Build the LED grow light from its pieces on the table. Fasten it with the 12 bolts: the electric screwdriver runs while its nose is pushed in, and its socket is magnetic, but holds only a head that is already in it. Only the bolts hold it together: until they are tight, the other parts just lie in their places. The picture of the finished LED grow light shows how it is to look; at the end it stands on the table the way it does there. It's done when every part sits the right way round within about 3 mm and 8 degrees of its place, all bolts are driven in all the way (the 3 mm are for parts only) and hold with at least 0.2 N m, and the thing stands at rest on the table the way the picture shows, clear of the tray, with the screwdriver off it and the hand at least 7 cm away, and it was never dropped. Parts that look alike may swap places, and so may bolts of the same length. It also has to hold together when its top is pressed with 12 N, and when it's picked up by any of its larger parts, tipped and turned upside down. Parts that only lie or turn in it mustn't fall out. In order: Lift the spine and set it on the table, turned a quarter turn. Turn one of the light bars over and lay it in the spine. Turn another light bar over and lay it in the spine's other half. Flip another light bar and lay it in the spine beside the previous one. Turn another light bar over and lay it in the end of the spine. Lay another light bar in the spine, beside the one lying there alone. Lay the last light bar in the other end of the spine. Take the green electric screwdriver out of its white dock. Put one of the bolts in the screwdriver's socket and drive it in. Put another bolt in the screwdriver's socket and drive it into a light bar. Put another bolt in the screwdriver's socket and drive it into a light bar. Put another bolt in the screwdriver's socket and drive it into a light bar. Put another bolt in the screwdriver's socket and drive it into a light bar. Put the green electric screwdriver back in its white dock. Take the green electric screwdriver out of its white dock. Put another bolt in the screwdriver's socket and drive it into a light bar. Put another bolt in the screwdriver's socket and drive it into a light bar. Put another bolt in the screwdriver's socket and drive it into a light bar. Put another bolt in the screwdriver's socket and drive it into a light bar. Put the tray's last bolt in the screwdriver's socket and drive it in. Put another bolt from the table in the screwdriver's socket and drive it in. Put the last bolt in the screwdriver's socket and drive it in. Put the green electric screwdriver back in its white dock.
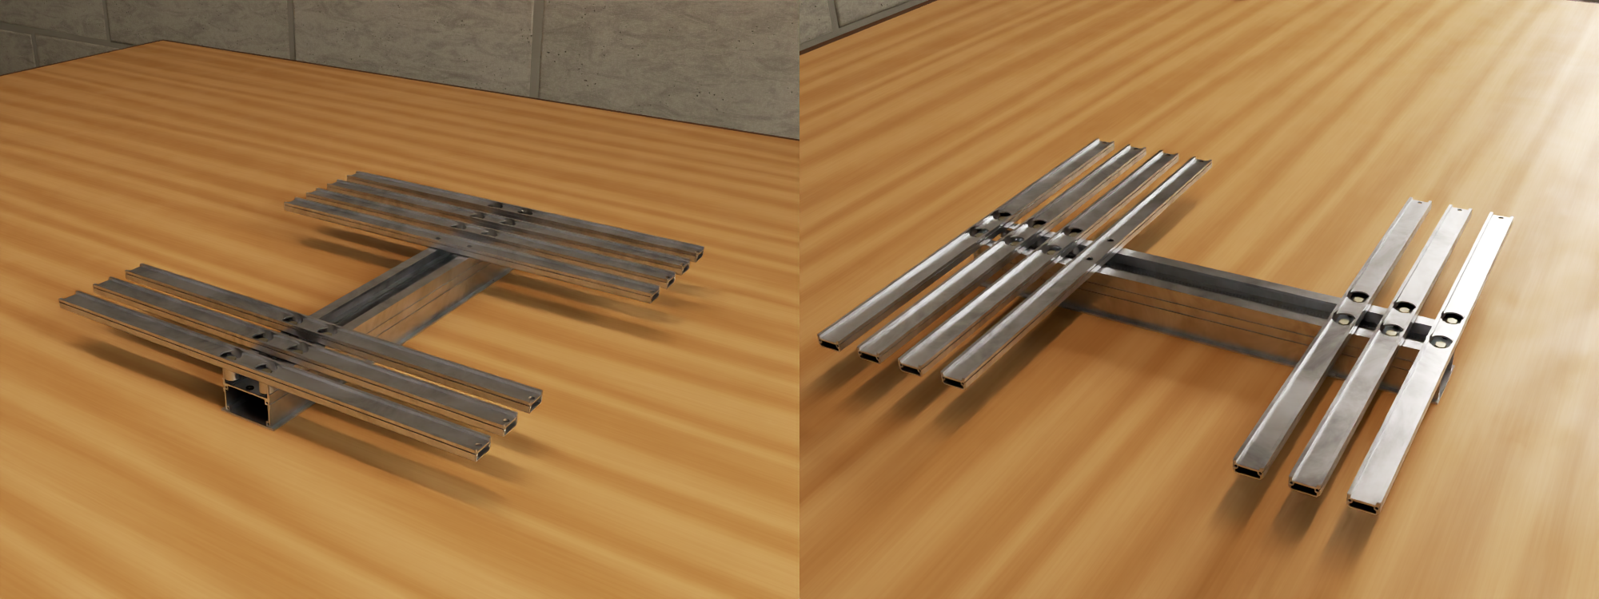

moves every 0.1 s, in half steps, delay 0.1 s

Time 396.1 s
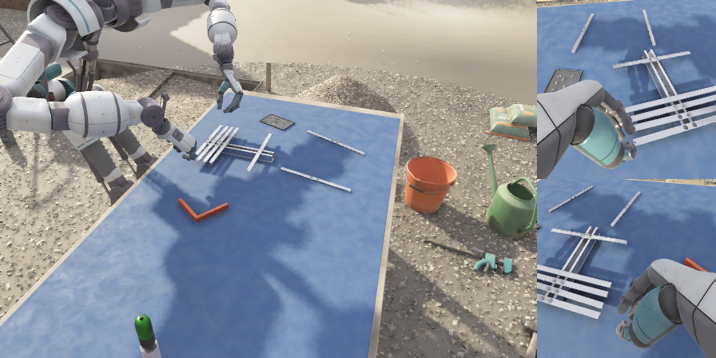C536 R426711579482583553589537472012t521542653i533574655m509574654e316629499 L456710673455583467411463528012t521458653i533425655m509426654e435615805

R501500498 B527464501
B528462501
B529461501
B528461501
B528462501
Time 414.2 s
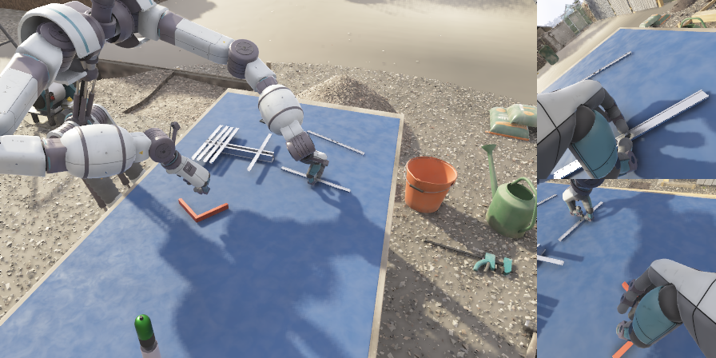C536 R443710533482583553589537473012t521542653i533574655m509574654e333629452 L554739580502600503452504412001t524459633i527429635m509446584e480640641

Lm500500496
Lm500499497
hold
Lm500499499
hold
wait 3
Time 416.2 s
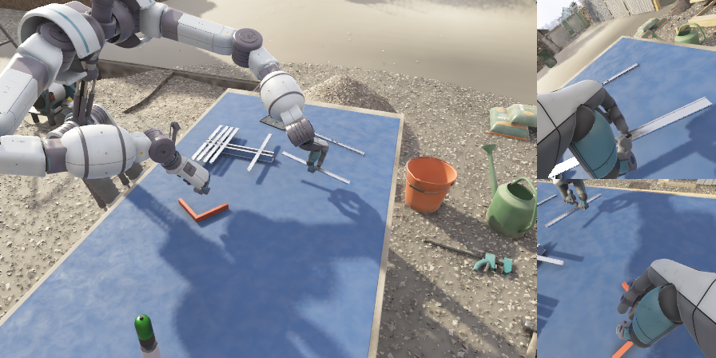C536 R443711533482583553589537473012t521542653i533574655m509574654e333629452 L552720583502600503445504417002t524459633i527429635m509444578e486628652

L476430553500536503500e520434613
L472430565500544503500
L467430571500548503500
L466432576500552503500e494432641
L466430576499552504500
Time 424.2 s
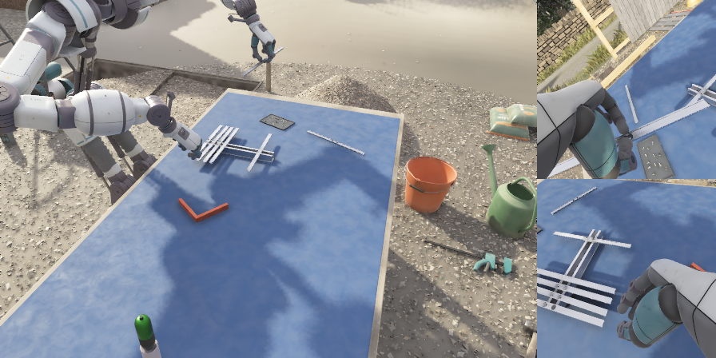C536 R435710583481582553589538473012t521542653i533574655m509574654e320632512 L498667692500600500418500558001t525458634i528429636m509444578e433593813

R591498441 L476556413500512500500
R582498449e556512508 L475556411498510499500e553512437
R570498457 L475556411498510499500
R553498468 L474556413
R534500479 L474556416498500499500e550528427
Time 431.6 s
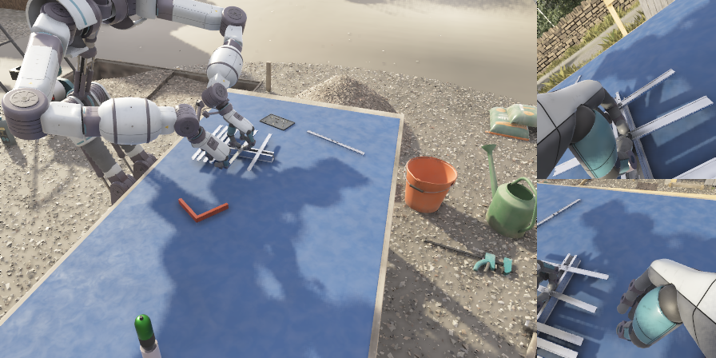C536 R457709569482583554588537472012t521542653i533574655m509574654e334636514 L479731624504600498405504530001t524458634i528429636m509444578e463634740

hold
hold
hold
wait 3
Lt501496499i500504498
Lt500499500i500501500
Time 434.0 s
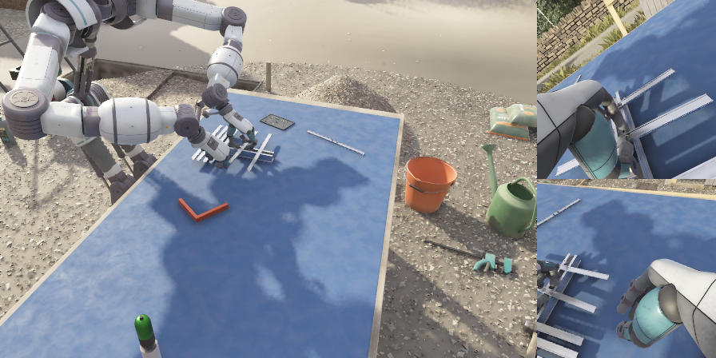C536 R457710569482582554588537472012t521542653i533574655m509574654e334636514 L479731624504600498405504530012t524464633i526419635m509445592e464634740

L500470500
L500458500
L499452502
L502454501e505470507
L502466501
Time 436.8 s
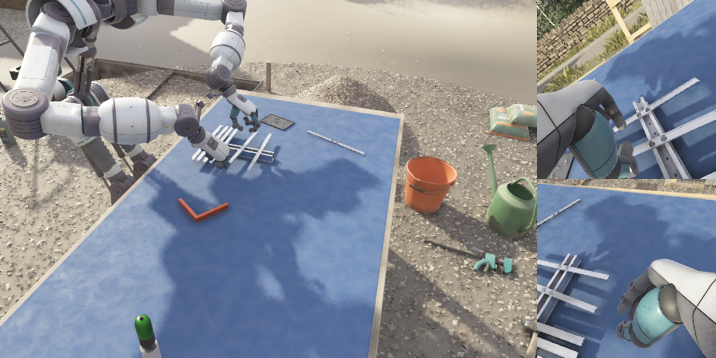C536 R457709570482582554588537472012t521542653i533574655m509574654e334636514 L483716637504600498405505530012t524464633i526419635m509445592e463623755

hold
hold
L500500500
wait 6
Lt500504505i500494508m499500507
Lt500518517i501478518m498495528
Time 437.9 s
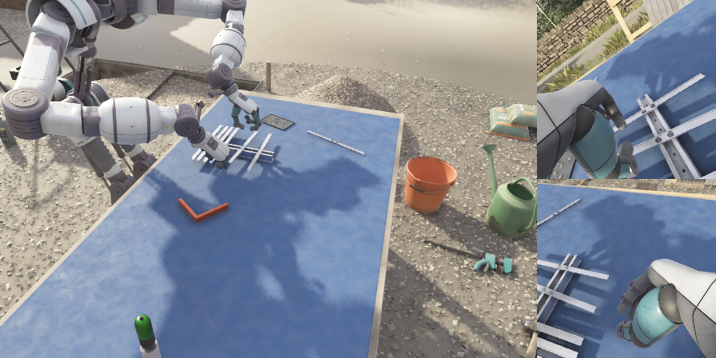C536 R457710569482582554588537472012t521542653i533574655m509574654e334636514 L484716638504600498405504530012t524464634i526418636m509445593e463622756

Lt502536519i502463517m498466552
Lt501539512i507463508m501438551
Lt498528502m502433529
Lt496513498i505491498m501462506
Lt497506498m501482499
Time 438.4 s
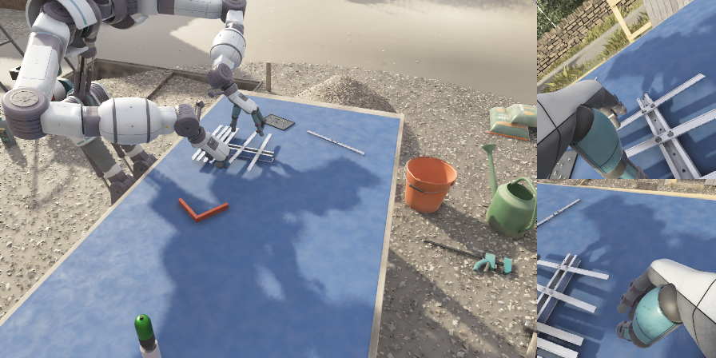C536 R457710569482582554588537472012t521542653i533574655m509574654e334636514 L484716638504600499405504530113t524509653i532373655m508380655e463622756

hold
hold
Lt500501500
hold
hold
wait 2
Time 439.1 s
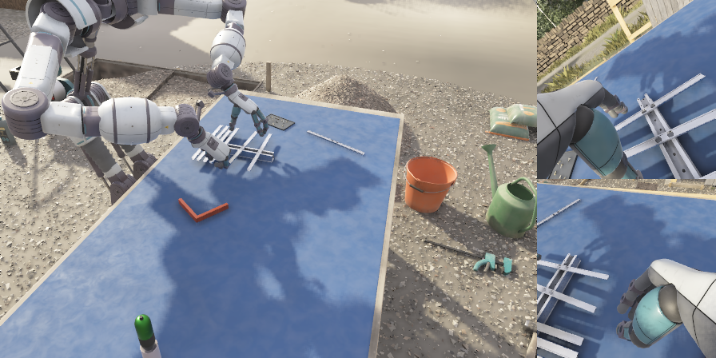C536 R457710569482582554588537472012t521542653i533574655m509574654e334636514 L484716638504600498405504530119t521514652i533374655m509370654e463622756

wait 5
R502502501 Lt500493502i501500500m500503501
R502508507 L500500503t500489502i501504500m500506501
R504516514 L502502507499500504500t500487501i500506499m500509500
R508530525 L504504514496500507500t500489500i500506499m500510500
R512540536 L506504521495500509500t500491499i500504498m500511499
R514548543 L505506528493498512500t500491500i500505499m500511500
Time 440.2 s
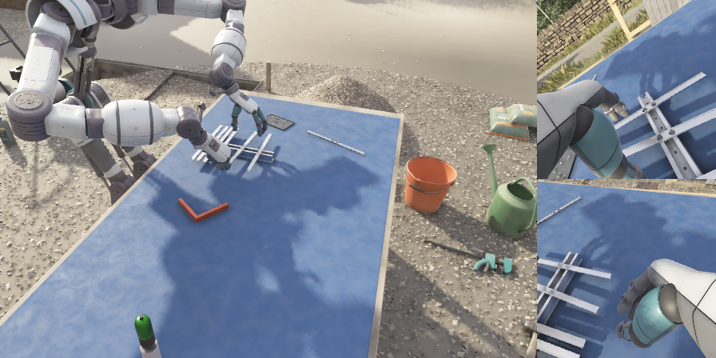C536 R459716575482582554588538472012t521542653i533574655m509574654e337639516 L484717641499600496404500529090t522495653i533384655m509385654e462622760

R515548541 L507506535491498514500t500490500i500508500m500511500
R513540534498502499500 L509506536490498515500t500489500i500510500m500510500e485496550
R508528525 L509506536490498515500t500490500i500510500m500510500
R503512513 L510506535489498517500t500490500i500510500m500510500
L509510536490498518500t500491500i500510500m500511500
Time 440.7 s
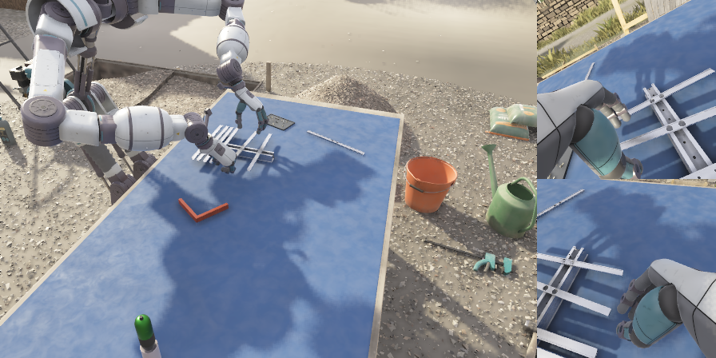C536 R461724582482583553588537471012t521542653i533574655m509574654e342645518 L486719650486598488405490528059t522480653i533400655m509402655e458622772

R500500500 L510508537492496516500t500492500i500511500m500511500
L509508536490496515500t500492500i500511500m500511500e484494541
L506510536489498517500t500491500i500511500m500511500
L509510536489498517500t500491500i500511500m500511500
L509508536492498516500t500490500i500511500m500511500
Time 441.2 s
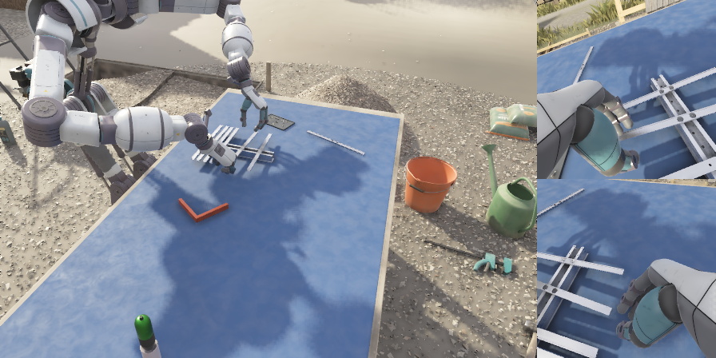C536 R461724582483583553588537471012t521542653i533574655m509574654e342645518 L487721659473594479406479527027t522466653i533418655m509420655e454622782

L509508536492498516500t500491500i500506500m500505500
L509508536490498515500t500497500i500506500m500504500
L509510536489496517500t500497500i500504500
L509508536492498516500t500495498i500504499m500504499e485494527
L507508535492498516500t501487496i499506498m500507497
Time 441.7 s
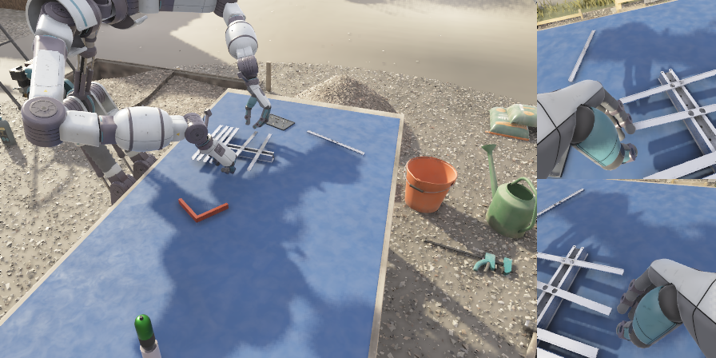C536 R461724582483583553588537471012t521542653i533574655m509574654e342645518 L489723667460587471409468528010t522457652i533426654m509427654e450622790

L507506529491498514500t499500500i500501500m501500500
L505508525494498510500i500499501m500497501
L506504515496500507500
L502502507t500502501
L500500503499500502500
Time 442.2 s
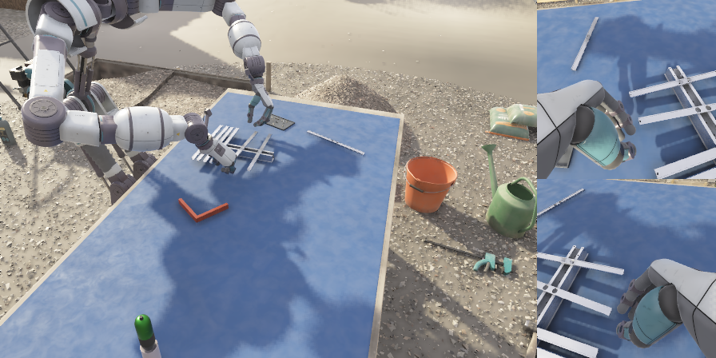C536 R461724582483583553588537471012t521542653i533574655m509574654e342645518 L490724672454583468412463528012t521458653i533426655m509426654e448622793

hold
hold
hold
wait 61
R500502500 L502502501
R497506503 L504506498
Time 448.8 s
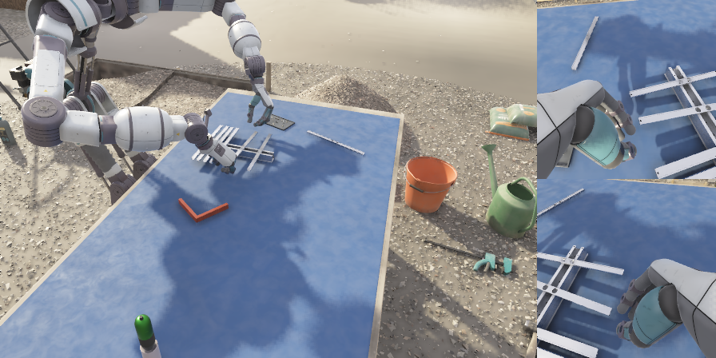C536 R461724582483583553588537471012t521542653i533574655m509574654e342645518 L490724672454583467412463528012t521458653i533426655m509425654e447622794

R495510506 L507510495
R491518511 L511516491
R490522512 L513520487e512504479
R491522514500504500500 L510520485500504500500
R495514512500510500500 L507514488500508500500
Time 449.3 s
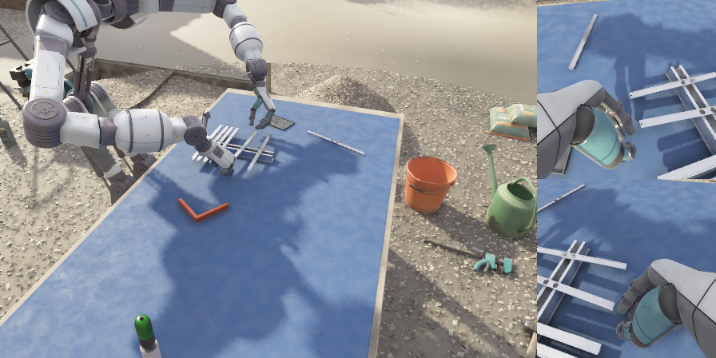C536 R459728584483583554588537470012t521542653i533574655m509574654e341646519 L492728669454583468412462530012t521458653i533426655m509425654e450623790

R498508509500510500500e501498498 L503510490500510500500
R499504507500508500500 L501506493500508500500
L498502496
R502500501500502500500
hold
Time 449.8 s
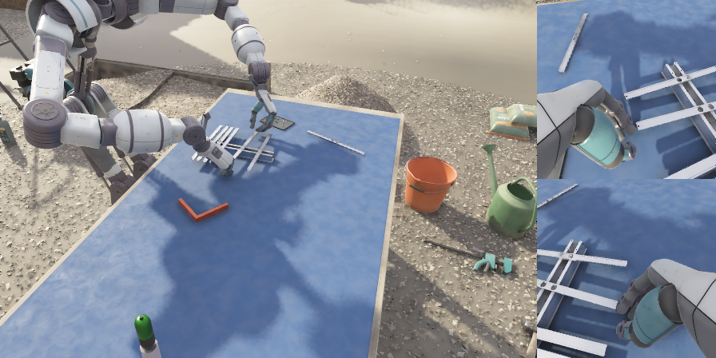C536 R459729586486583554586537465012t521542653i533574655m509574654e341646519 L492729668452583470414462534012t521458653i533426655m509425654e451624787

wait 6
R499500502 L498500499
R500500503 L500500497
R500500503 L498500496
R502500504 L498500496
L498500496
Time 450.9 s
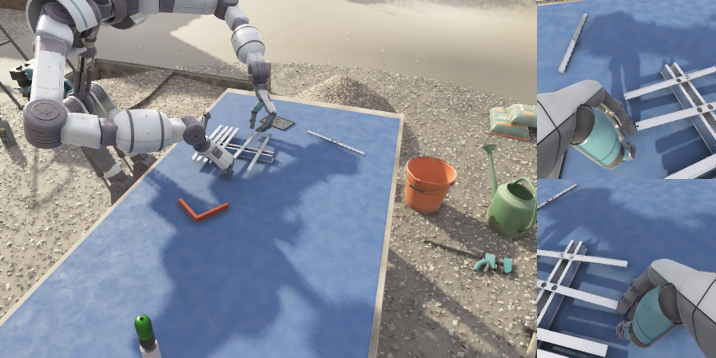C536 R459729586486583554586537465012t521542653i533574655m509574654e341647519 L492729667452583470414462534012t521458653i533426655m509425654e451624787

hold
R502500501 L500500497
R500500503 L500500497
R502500504 L498500496i501499500
R502500504 L498500496
R500500500 L500500500
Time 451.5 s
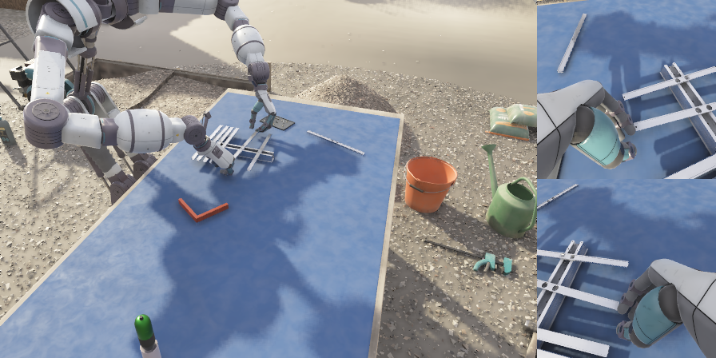C536 R460729587486583554586537465012t521542653i533573655m509574654e342647519 L492729667452583470414462534012t521459653i533427654m509425654e451625787

Ri501501500
hold
Ri501501500
Li500499500
hold
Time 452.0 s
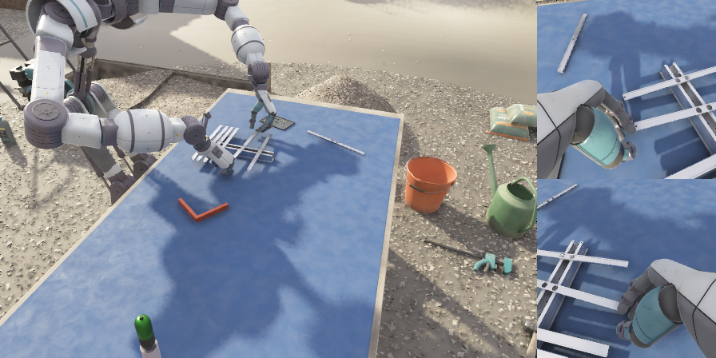C536 R459729587486583554586537465012t521542653i534574654m509574654e341647519 L492729667452583470414462534012t521459653i534426655m509425654e451625787

Ri500502500
hold
hold
hold
hold
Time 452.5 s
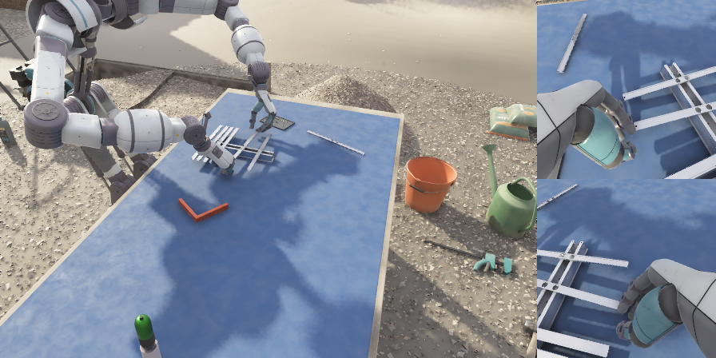C536 R459729587486583554586537465013t521542653i534575654m509574654e342647519 L492729667452583470414462534013t521459653i534426654m509425654e451625787

R502498501i500500501 L498500499
R502496501 L498498499
R500492503 L498494496
R500490503i501500500 L498490496
R500486503 L498488496
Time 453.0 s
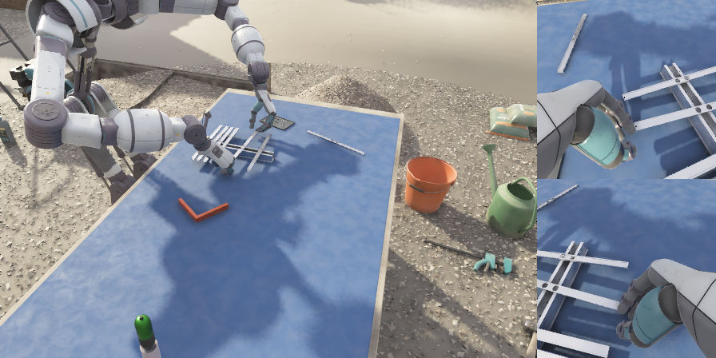C536 R459728587486583554586537465012t521542653i533574655m509574654e341646519 L492728667452583470414462534012t521459653i533426654m509425654e451624787

R506484502 L500486497
R516486500 L507486495
R529490496 L518488491
R542496491 L532492487
R553500487i501502501 L543496483
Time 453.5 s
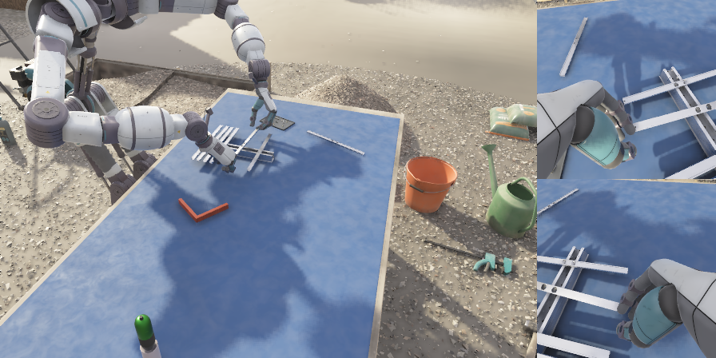C536 R463725586486583554586537465012t521542653i534573654m509574654e345646520 L494725666452583470414462534012t521459653i533426654m509425654e452624786

R557500485 L548500483i501499501
R558500483 L551500483e515504466
R557500485 L551500483
R556500486i500501500 L549500481
R556502486e544502516 L547502484
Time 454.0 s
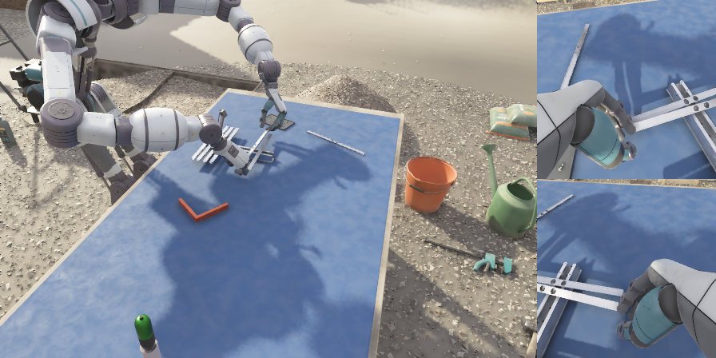C536 R477725581486583555586538466012t521542653i534574655m509574654e355649524 L506725662452583470414462534012t521459653i534426655m509425654e455626778

R553502487 L541504485
R542506491 L530508489i501499500e511506475
R526508493i500501500 L518512494
R514512496 L507512498
R504516498 L501514498i500498500
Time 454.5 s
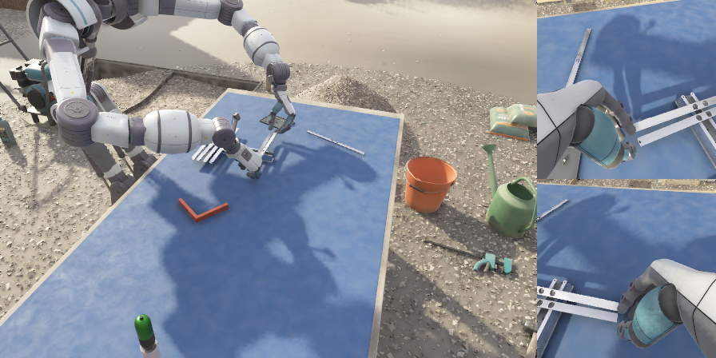C536 R487727578486583554586538466012t521542653i534575655m509574654e362650527 L514727660452582470414462534012t521459653i534426655m509425654e457628773

R500516500 L500512500
R500510500 L502508501
R500506500 L502506501
hold
Ri500500499 Li499500500
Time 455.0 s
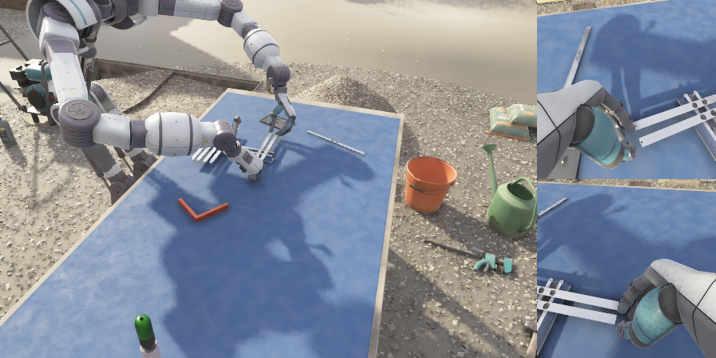C536 R487729578486583554586537466013t521542653i534575655m509574654e362651528 L514729660452583470414462534013t521459653i534425655m509425654e457629772

R500502500
Ri500499500
Li500501500
hold
Li501501500
hold
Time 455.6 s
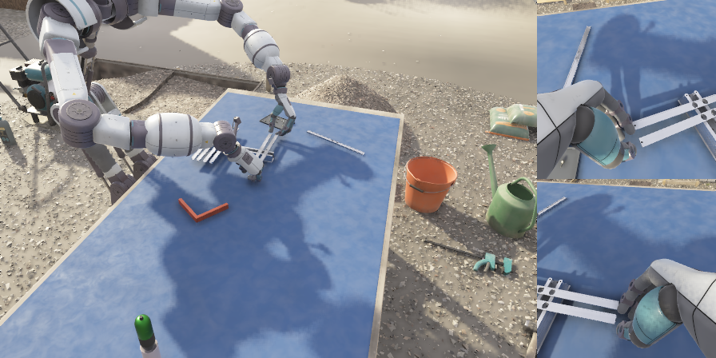C536 R487729578486583554586537466012t521542653i534574655m509574654e362651528 L514729660452583470414462534012t521459653i534426654m509425654e457629772

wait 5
Li500499500
Ri500501501
hold
hold
Li500499501
Ri500501500
hold
hold
Ri501500499
hold
hold
Ri500501500
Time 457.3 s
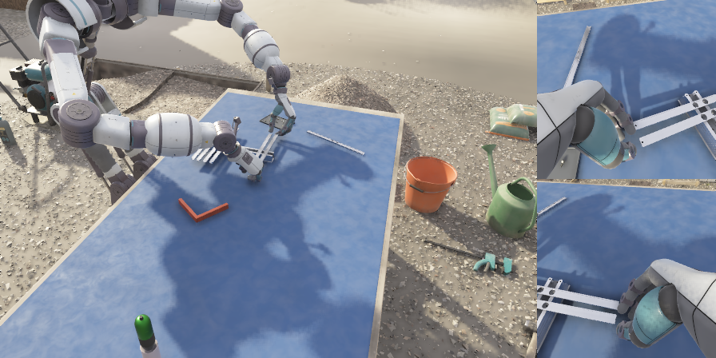C536 R487730578486583554586537465012t521542653i534574654m509574654e362651528 L514729660452583470414462534013t521459653i534426655m509425654e457629772

hold
Li500500499
Ri500500501
hold
hold
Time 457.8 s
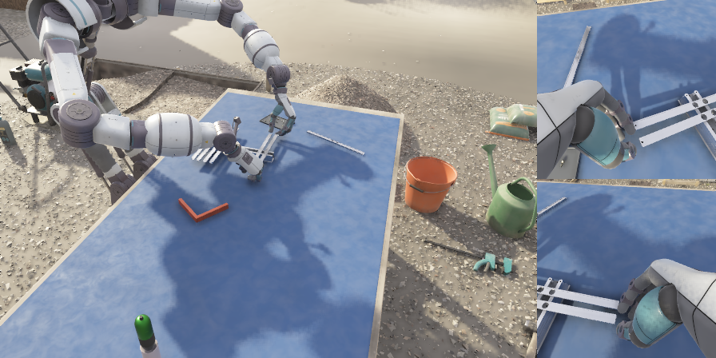C536 R487729578486583554586537465012t521542653i534575655m509574654e362651528 L514729660452583470414462534012t521459653i534426654m509425654e457629772

hold
hold
Li500499501
hold
hold
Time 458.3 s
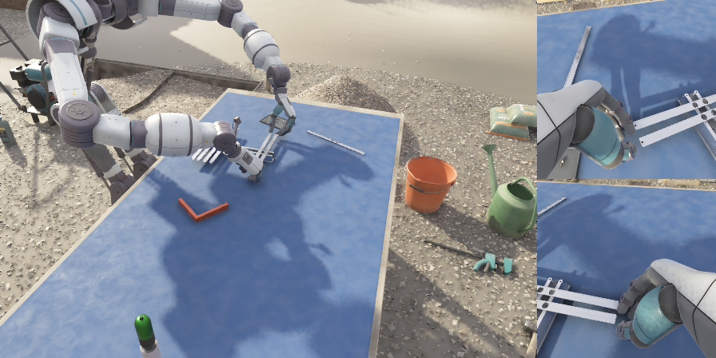C536 R487729578486583554586537465012t521542653i534574655m509574654e362651528 L514729660452583470414462534013t521459653i533426655m509425654e457629772

hold
hold
Ri500500499
hold
hold
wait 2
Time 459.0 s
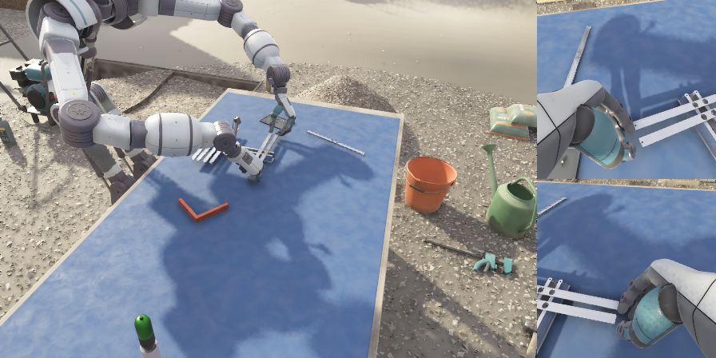C536 R487729578486583554586537465012t521542653i534574654m509574654e362651528 L514729660452583470414462534013t521459653i533425655m509425654e457629772

hold
Ri499500501 Li500501500
hold
Li500500499
hold
Ri501500500
Li500500501
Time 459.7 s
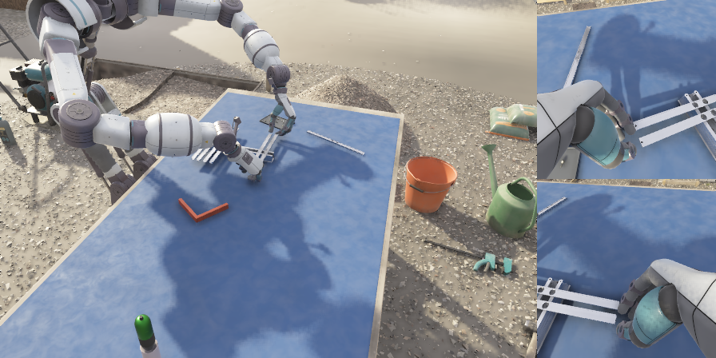C536 R487729578486583554586537466012t521542653i533574655m509574654e362651528 L514729660452583470414462534012t521459653i533426654m509425654e457629772

hold
R500500497 L500500503
L502500504
R499498494 L501500506
R498498493 L502498507
R497496487 L504496511
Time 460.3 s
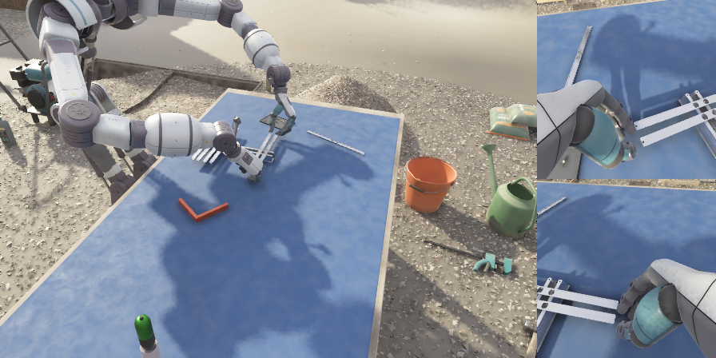C536 R487729577486583554586537466012t521542653i534574655m509574654e362651527 L514729661452583470414462534012t521459653i533426655m509425654e457629773

R494492485 L504490514
R494474485 L504474514
R496454489 L504454514e496472517
R498436490 L503436513
R496430489 L503432513
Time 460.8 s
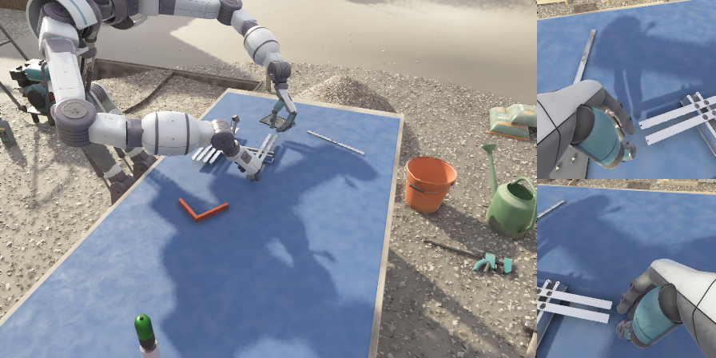C536 R486721574486583554586537465012t521542653i534574655m509574654e360647525 L516720664453583470414463534012t521459653i533426655m509425654e456624777

R495440491 L501442511
R499450494 L502450507
R501470496 L500470503
hold
L500500500
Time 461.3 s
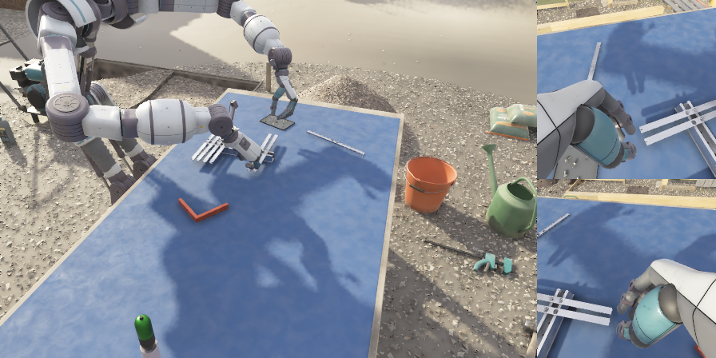C536 R485711572486583554586537465012t521542653i534574655m509574654e358643523 L516711666452583470414463534012t521459653i533426655m509425654e455620780

hold
hold
hold
hold
hold
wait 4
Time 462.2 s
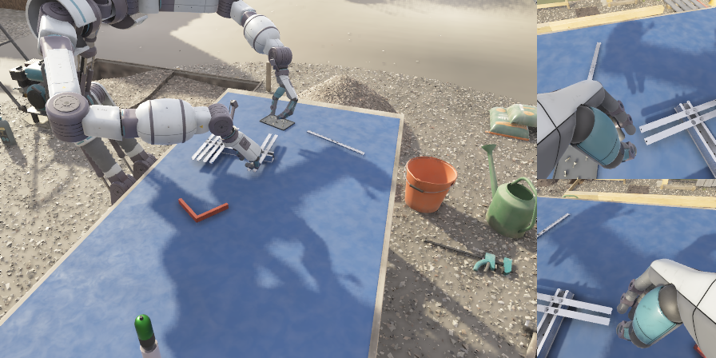C536 R486711572486583554586537466012t521542653i534574655m509574654e358643523 L516711666452583470414462534012t521459653i533426655m509425654e455620780

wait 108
B501499500
B504495500
B508489500
B513483500
B517478500
B521473500
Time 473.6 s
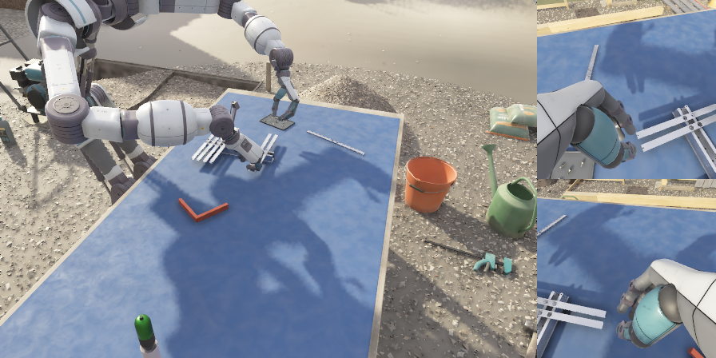C536 R488710565486583554586537465012t521542653i534574655m509574654e361643516 L518710659452583470414463534012t521459653i533426655m509425654e457620773

B524469500
B527466500
B528463500
B529461499
B530461499
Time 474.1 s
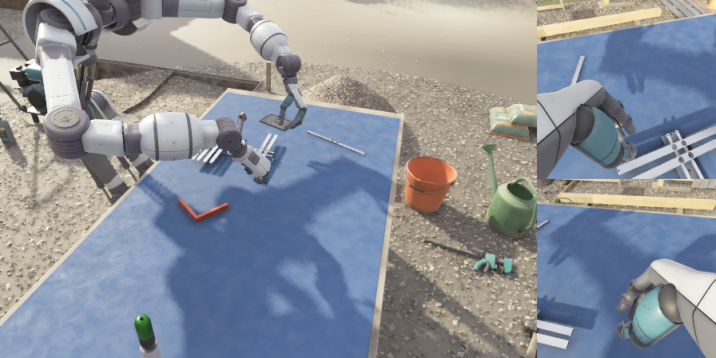C536 R496711542486583554586537465012t521542653i534574655m509574654e369643495 L527711635452583470414462534012t521459653i533426655m509425654e465620753

B530462500
B529463500
B527465500
B525468500
B522471500
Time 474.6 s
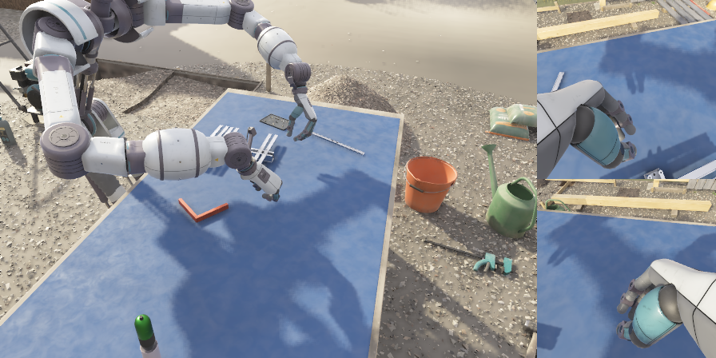C536 R504711522486583554586537465012t521542653i534574655m509574654e377643474 L534711616452583471414462534012t521459653i533426655m509425654e473620731

B518476500
B514481500
B510487500
B506493500
hold
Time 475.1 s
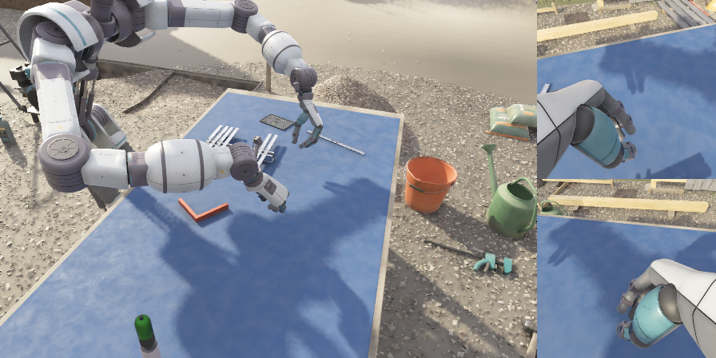C536 R508711511486583555586537466012t521542653i534574655m509574654e380643463 L538711605452583471414462534012t521459653i533426655m509425654e477620720

hold
hold
hold
hold
hold
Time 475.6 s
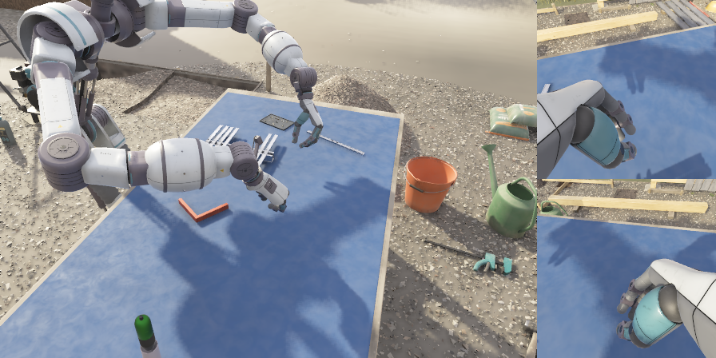C536 R507711512486583554586537465012t521542653i534574655m509574654e380643463 L538711606452583470414462534012t521459653i533426655m509425654e477620720

hold
hold
hold
hold
hold
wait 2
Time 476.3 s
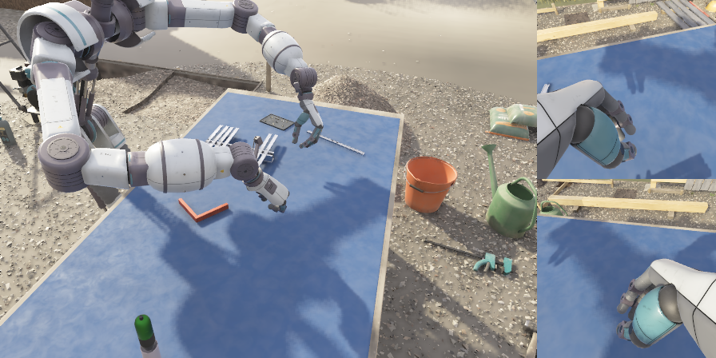C536 R508711512486583554586537465012t521542653i534574655m509574654e380643463 L538711606452583470414462534012t521459653i533426655m509425654e477620720

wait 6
E506501
E527501
E560501
E595501
E622502
